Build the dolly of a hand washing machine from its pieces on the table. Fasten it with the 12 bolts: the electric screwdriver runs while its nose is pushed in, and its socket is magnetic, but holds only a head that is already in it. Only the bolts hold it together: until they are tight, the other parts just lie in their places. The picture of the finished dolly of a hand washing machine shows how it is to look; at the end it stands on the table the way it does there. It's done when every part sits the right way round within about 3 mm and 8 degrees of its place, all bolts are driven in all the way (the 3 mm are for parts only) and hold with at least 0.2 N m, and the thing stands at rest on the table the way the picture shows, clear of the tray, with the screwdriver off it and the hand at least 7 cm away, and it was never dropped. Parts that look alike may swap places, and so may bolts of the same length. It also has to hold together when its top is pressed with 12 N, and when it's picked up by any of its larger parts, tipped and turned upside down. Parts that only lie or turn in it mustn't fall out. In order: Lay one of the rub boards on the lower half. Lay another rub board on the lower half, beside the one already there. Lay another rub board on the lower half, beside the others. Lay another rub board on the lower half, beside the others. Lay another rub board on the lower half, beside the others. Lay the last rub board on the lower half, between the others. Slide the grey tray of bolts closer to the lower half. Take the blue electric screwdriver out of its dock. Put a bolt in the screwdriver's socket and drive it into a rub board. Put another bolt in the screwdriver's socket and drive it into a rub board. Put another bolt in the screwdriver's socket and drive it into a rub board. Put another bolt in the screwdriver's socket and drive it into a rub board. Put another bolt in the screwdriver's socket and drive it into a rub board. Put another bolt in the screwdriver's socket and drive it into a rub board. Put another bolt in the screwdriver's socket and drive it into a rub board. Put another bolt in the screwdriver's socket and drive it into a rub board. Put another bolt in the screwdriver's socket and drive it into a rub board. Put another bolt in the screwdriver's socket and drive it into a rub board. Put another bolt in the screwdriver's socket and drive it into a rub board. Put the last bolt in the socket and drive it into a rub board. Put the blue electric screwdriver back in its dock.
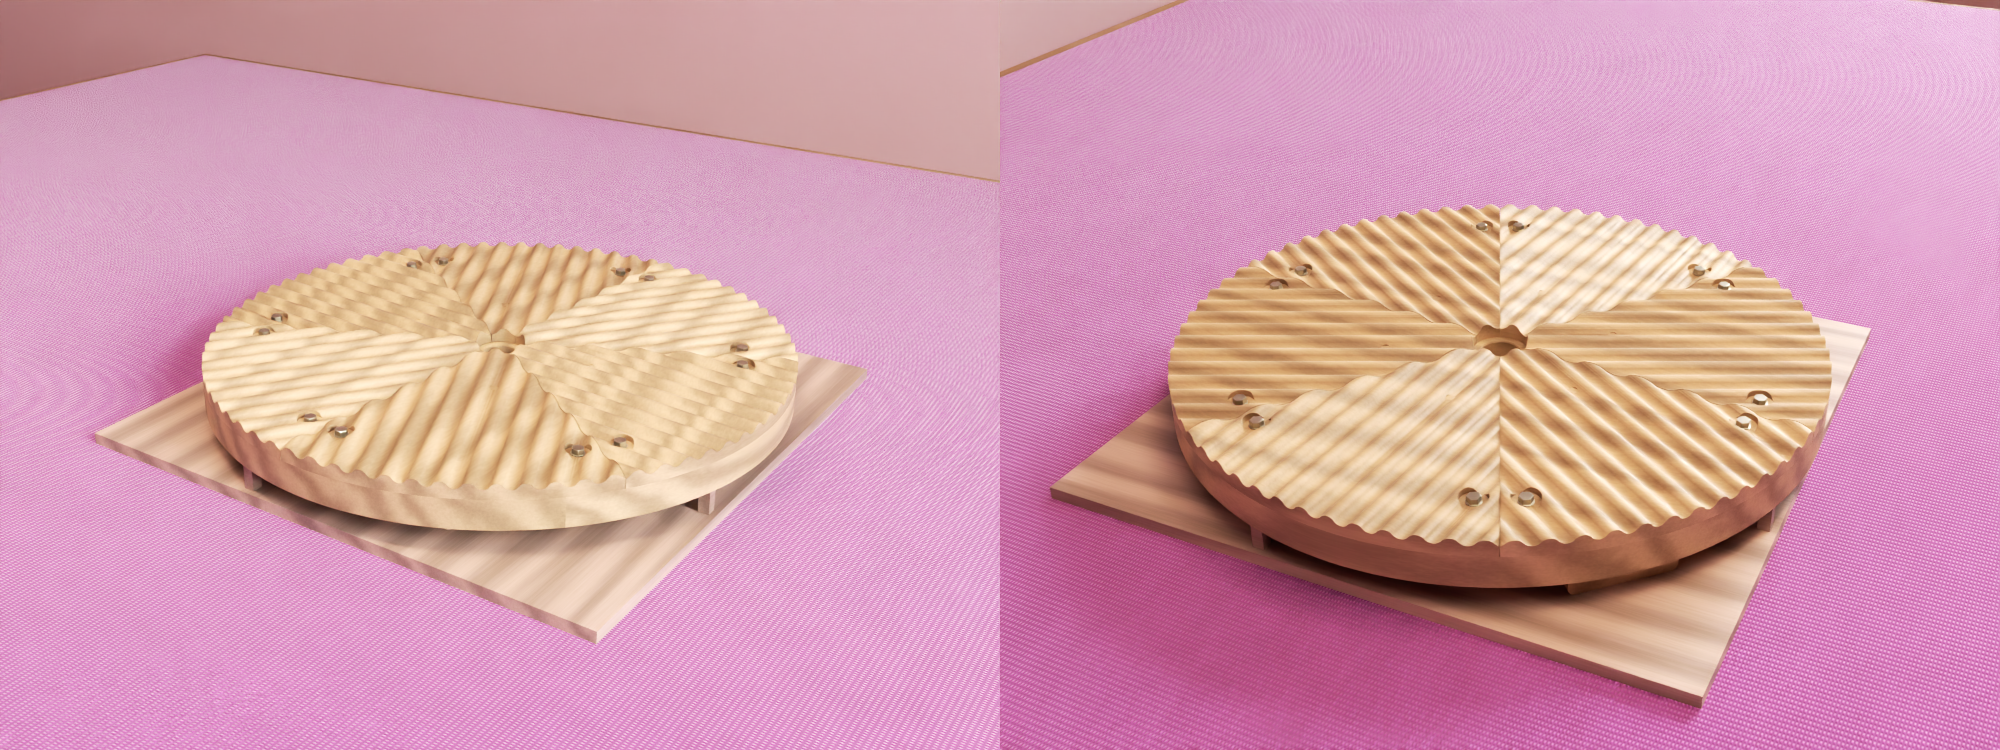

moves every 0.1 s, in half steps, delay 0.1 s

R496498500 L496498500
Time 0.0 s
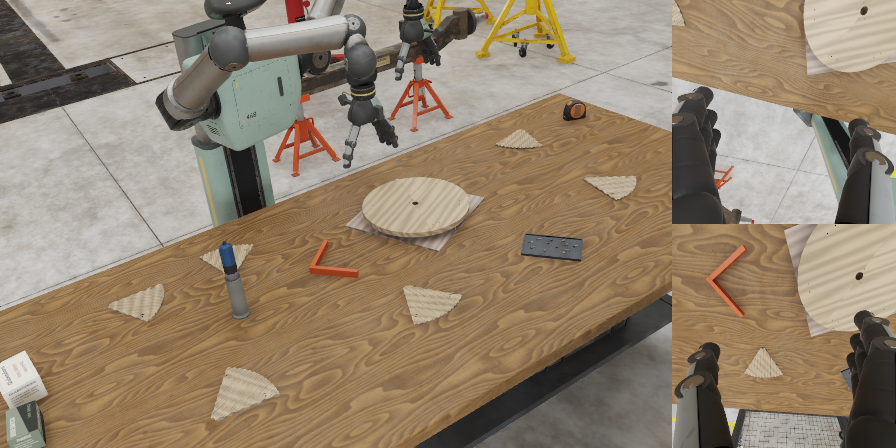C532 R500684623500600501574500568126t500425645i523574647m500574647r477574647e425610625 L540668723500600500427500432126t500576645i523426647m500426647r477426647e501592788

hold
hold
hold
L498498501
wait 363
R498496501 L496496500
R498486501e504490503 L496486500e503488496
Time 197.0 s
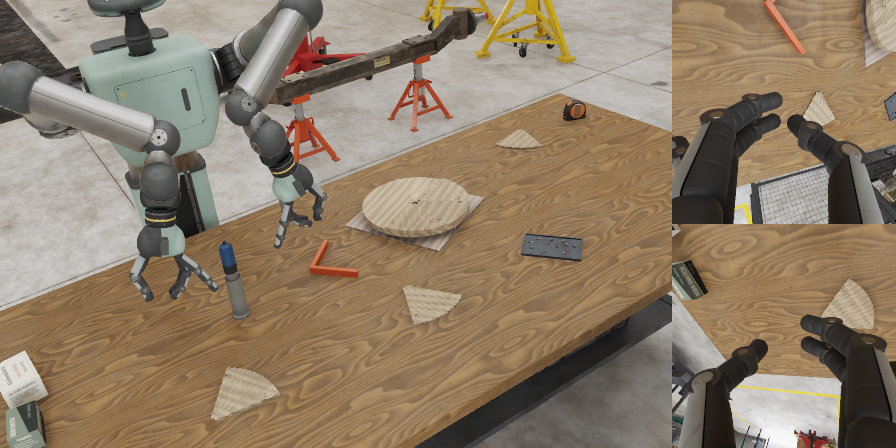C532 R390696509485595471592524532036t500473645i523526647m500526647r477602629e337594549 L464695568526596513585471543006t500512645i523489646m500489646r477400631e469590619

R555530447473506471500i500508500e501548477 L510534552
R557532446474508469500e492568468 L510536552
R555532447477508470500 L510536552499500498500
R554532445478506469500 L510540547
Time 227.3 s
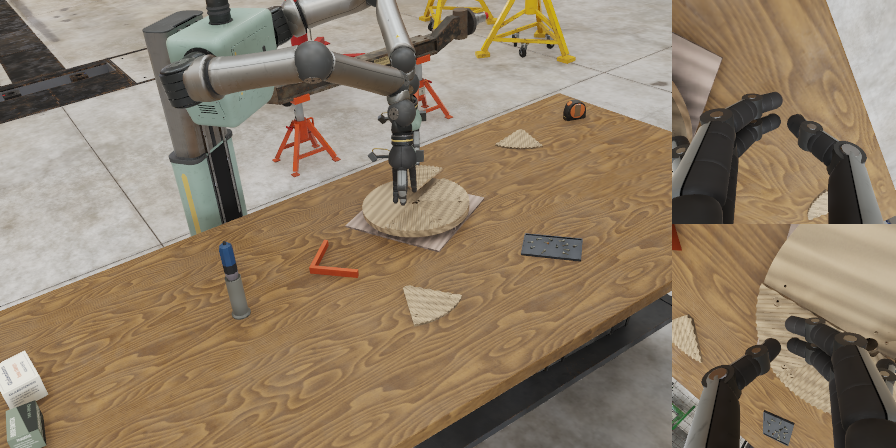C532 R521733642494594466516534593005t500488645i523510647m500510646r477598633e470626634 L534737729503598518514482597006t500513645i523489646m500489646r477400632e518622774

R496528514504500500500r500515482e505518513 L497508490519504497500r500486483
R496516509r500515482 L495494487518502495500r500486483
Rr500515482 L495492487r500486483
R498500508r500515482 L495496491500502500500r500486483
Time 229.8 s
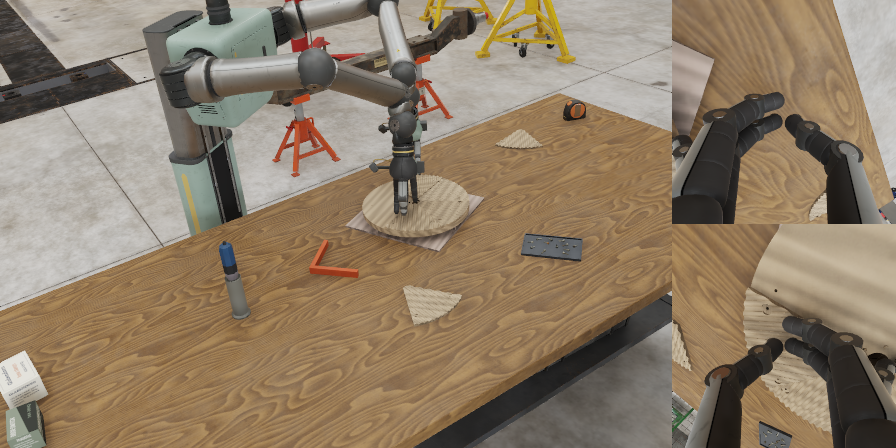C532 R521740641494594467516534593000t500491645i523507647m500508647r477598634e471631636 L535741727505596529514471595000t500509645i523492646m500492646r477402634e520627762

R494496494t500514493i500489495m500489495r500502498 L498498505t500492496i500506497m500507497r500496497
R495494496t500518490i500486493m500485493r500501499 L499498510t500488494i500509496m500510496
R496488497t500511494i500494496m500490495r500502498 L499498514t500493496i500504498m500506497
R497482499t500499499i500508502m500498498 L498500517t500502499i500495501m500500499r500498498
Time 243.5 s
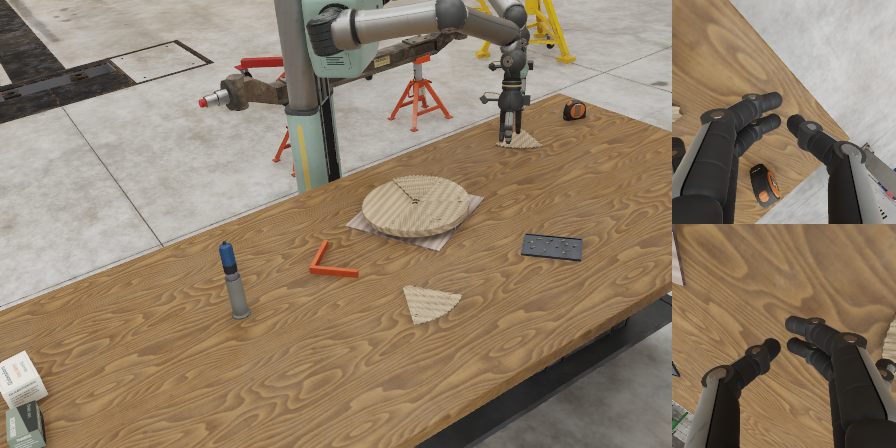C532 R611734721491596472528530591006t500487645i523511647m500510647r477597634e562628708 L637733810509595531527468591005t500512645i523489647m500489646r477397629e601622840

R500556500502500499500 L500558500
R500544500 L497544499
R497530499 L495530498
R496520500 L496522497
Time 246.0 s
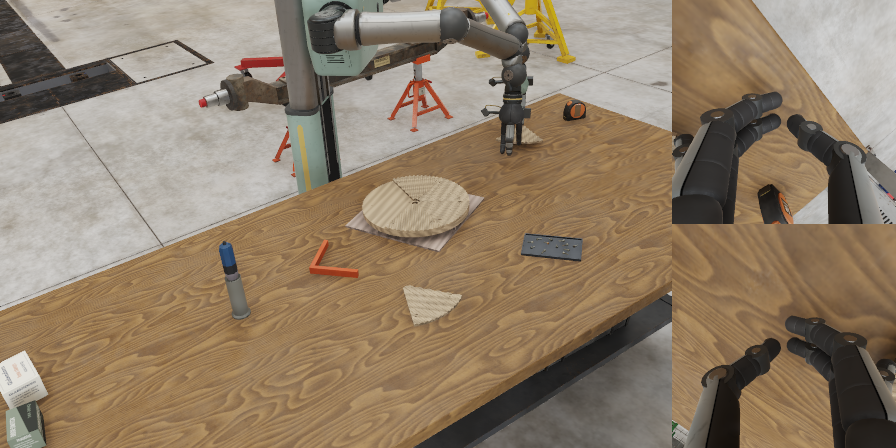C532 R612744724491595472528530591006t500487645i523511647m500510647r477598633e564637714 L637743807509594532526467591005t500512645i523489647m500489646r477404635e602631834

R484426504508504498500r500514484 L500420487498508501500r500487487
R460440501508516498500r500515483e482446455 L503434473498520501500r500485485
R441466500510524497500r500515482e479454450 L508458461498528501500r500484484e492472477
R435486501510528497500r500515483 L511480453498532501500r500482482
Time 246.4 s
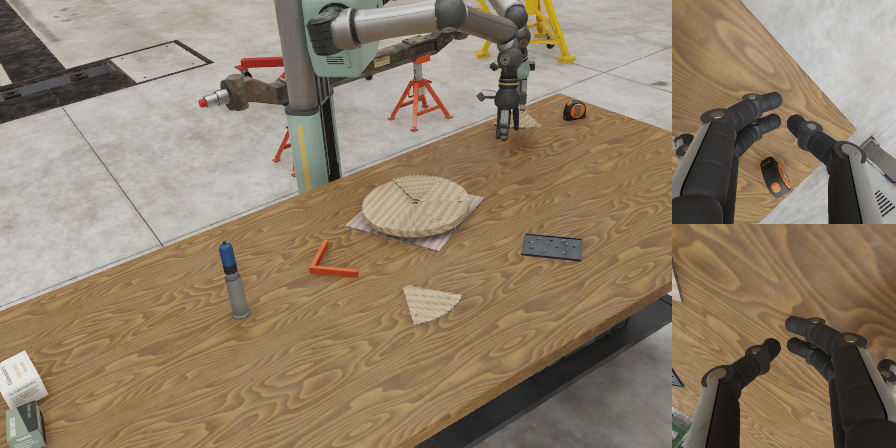C532 R607731724490597476537526589006t500487645i523511647m500510647r477599632e561626706 L638730805512594531534467588005t500512645i523489647m500489646r477405635e601622837

R434496504509532495500r500514483 L512490448498534501500
R434504509507532496500r500514483e480502447 L508498448498536501500r500482481
R438504511507530496500r500514483e481490460 L508496443496536502500
R440502515509530495500r500514483e480488463 L505496443496534502500r500483481
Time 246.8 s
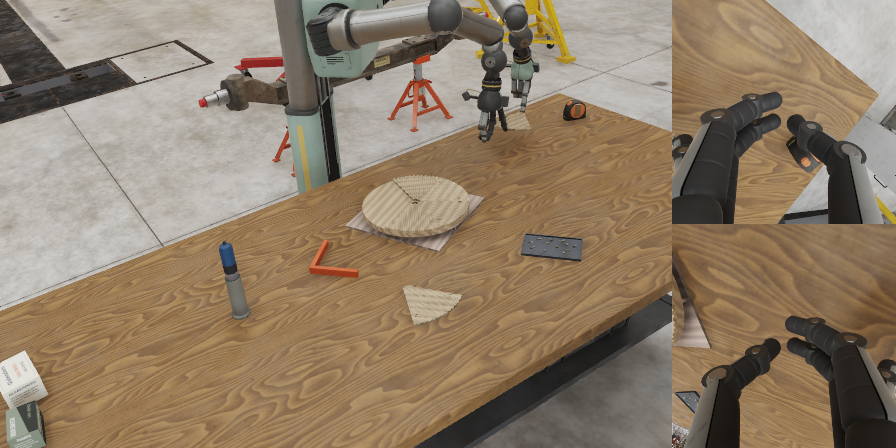C532 R592731724488598482558522579006t500487645i523511647m500510647r477599632e556623693 L642728795519594528553466577005t500512645i523489647m500489646r477403634e600619830

R442500516507530496500r500514483 L501498440496534502500r500481479
R445498516505530497500r500514483 L501498436496536502500r500481479
R448498517504530498500r500514483 L499500435496536502500e497516474
R451496522504530498500r500515483 L498498433496536502500r500482479
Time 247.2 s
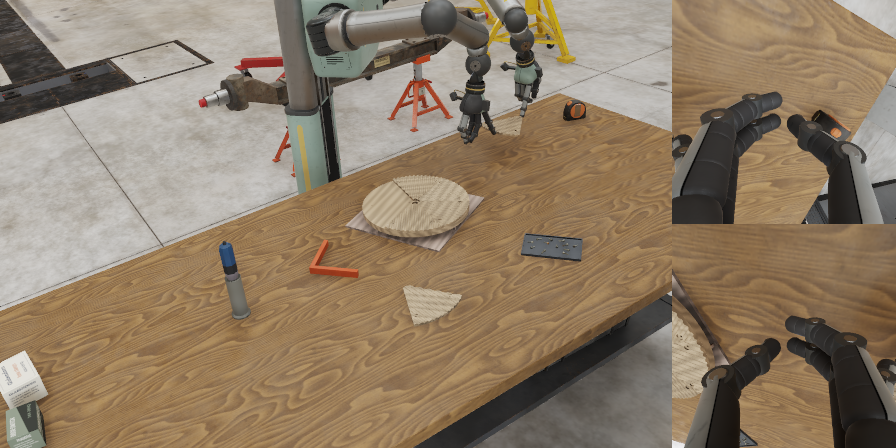C532 R579732726486598488575519564006t500487645i523511647m500510647r477598633e552623685 L645728783525594523570466563005t500512645i523489647m500489646r477402634e599619823

R454496525502530499500r500515483 L493498433498536501500r500483480
R458496523501530497500r500515482e493504488 L491498434498534501500r500483481
R458496523501532497500r500515482 L489500431497536504500r500484481
R462496523502532499500r500515482 L486500428497536504500r500484482
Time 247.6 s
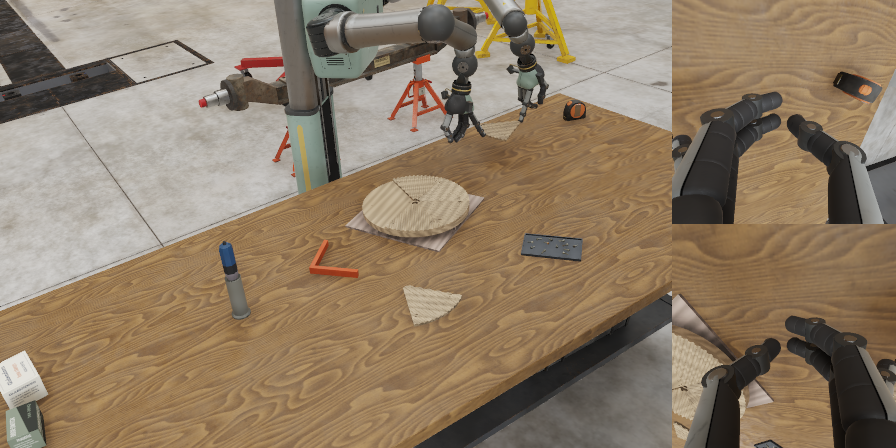C532 R568732730484598491588519544006t500487645i523511647m500510647r477598633e550625681 L646728770530594517583466544005t500512645i523489647m500489646r477402633e597621816

R465496524502530499500r500515483 L484500429497534504500r500485482
R473496522501526497500r500515483 L481500435497530504500r500485483
R480496518501522497500r500515483 L480500447496528502500r500485483
R487496514501516497500r500515483 L482500462498520501500r500485482
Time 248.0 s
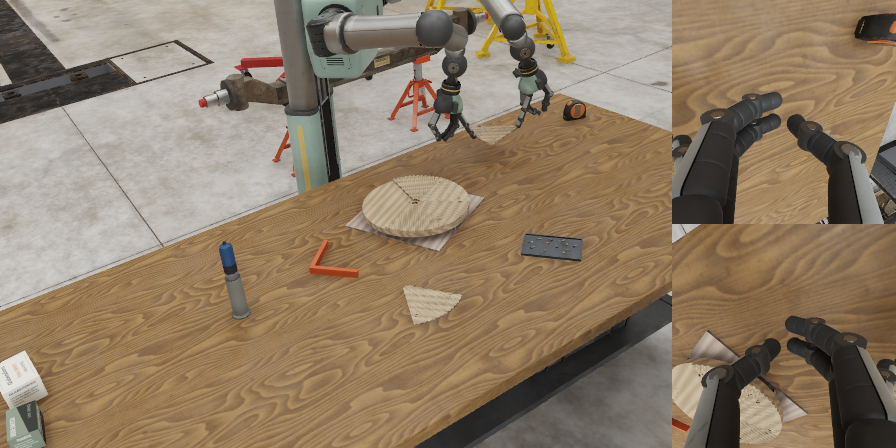C532 R560732734481598495595519524006t500487645i523511647m500510647r477598633e548627678 L644728756532594509591466525005t500512645i523489647m500489646r477402634e595622809

R496496509501508497500r500515483 L485500476499512503500r500485482e499512489
R501496506501502497500r500515483 Lr500485482
Rr500515483 Lr500485482
Rr500515483 L490500499r500485482
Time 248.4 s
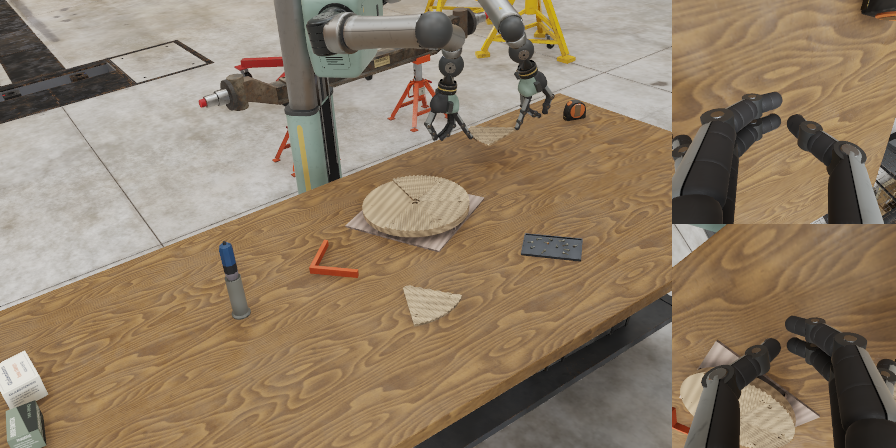C532 R558732735481598496597519518006t500487645i523511647m500510647r477598633e548628677 L644728752533594507592466520005t500512645i523489647m500489646r477402633e595623806

Rr500515483 L490500499499504503500r500485482
Rr500515483 Lr500485482 B500500499
Rr500515483 Lr500485482 B499500494
Rr500515483 Lr500485482 B498501484
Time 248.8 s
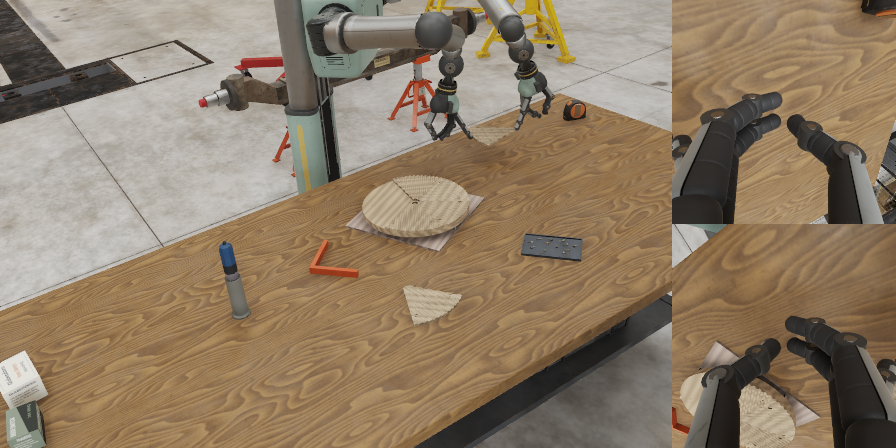C532 R558732735481598496597519518006t500487645i523511647m500510647r477598633e548628677 L644728752533594507592466519005t500512645i523489647m500489646r477402633e595623806

Rr500515483 Lr500485482 B497502474
Rr500515483 Lr500485482 B497502463
Rr500515483 L487498498r500485482 B496502454
Rr500515483 Lr500485482 B494503445
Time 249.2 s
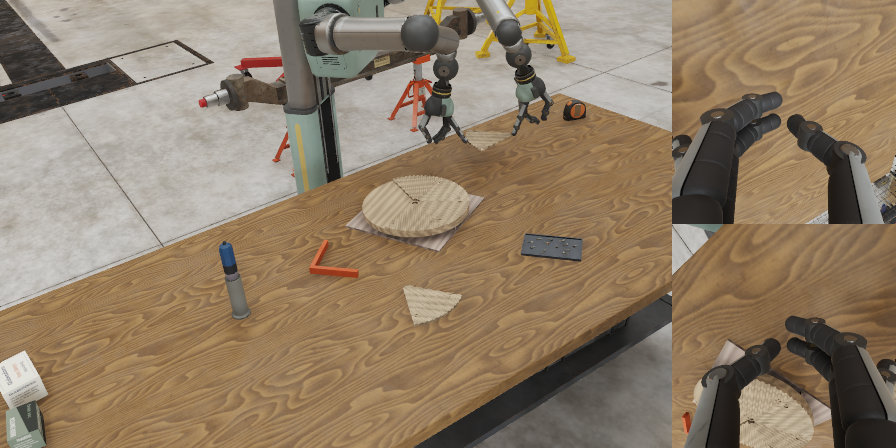C532 R551732729481598498598519509006t500487645i523511647m500510647r477598633e539628673 L639728738534594503593466511005t500512645i523489647m500489646r477402633e595623799

Rr500515483 Lr500485482 B493503438
Rr500515483 Lr500485482 B493503431
Rr500515483 Lr500485482 B493504426
Rr500515483 Lr500485482 B493505423
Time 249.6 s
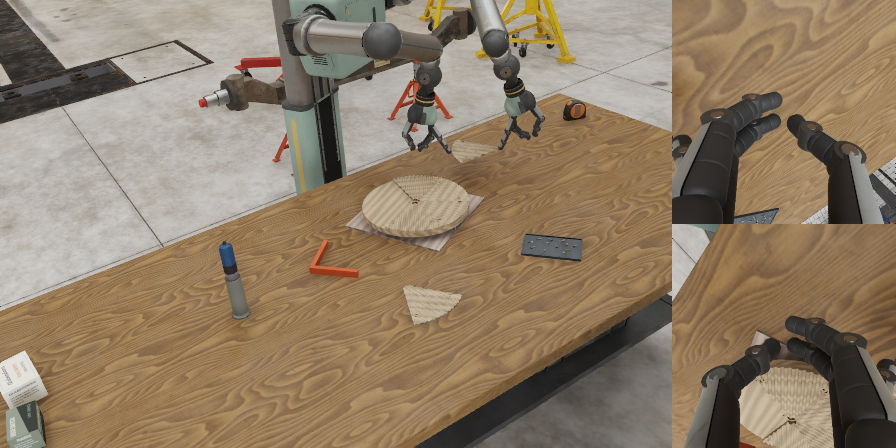C532 R536732719481598502598519490006t500487645i523511647m500510647r477598633e514628666 L623728710534594497594466492005t500512645i523489647m500489646r477402634e593623780

Rr500515483 Lr500485482 B492505421
Rr500515483 Lr500485482 B492504421
Rr500515483 Lr500485482 B492504423
Rr500515483 Lr500485482 B493504425
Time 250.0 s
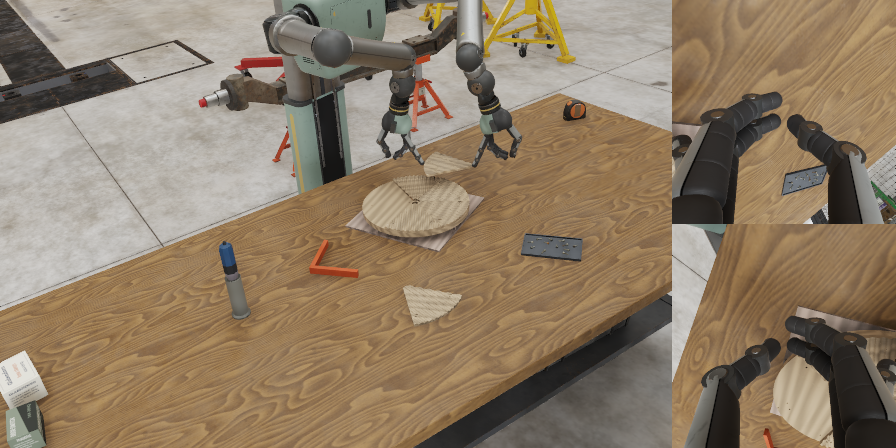C532 R516732710482598506592519467006t500487645i523511647m500510647r477598633e482628665 L598728682532594489589466470005t500512645i523489647m500489646r477402634e585623756

Rr500515483 Lr500485482 B493504428
Rr500515483 Lr500485482 B494503434
Rr500515483 Lr500485482 B494503441
Rr500515483 Lr500485482 B495503448
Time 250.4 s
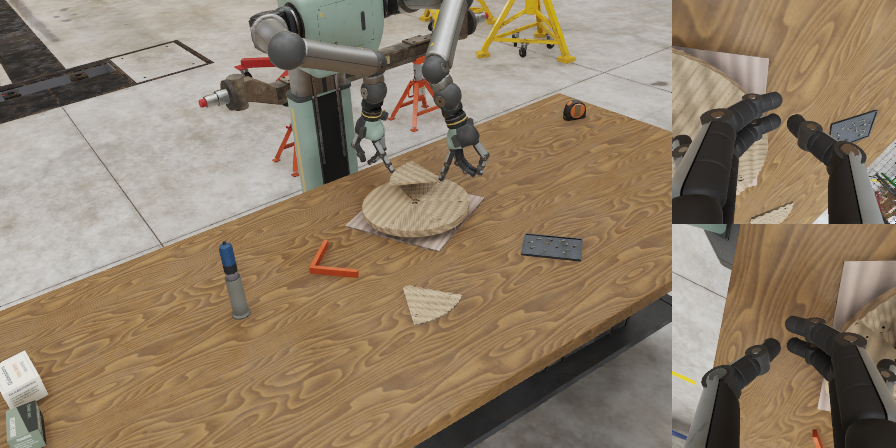C532 R496732707484598510583519448006t500487645i523511647m500510647r477598633e453628670 L571728662529594483581466452005t500512645i523489647m500489646r477402634e573623737

Rr500515483 Lr500485482 B496502458
Rr500515483 Lr500485482 B497501467
Rr500515483 Lr500485482 B497501478
Rr500515483 Lr500485482 B499501489
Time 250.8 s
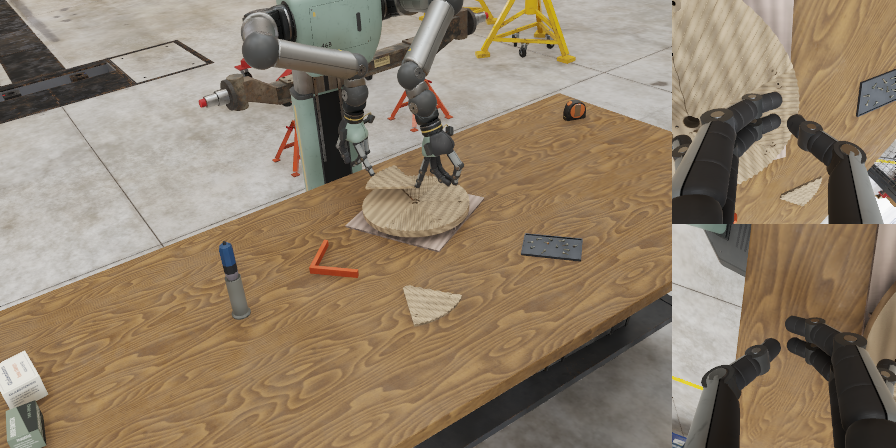C532 R485732707485598512577519439006t500487645i523511647m500510647r477598633e436628676 L554728653527594479575466443005t500512645i523489647m500489646r477402634e564623726

Rr500515483 Lr500485482
Rr500515483 Lr500485482
Rr500515483 Lr500485482
Rr500515483 Lr500485482
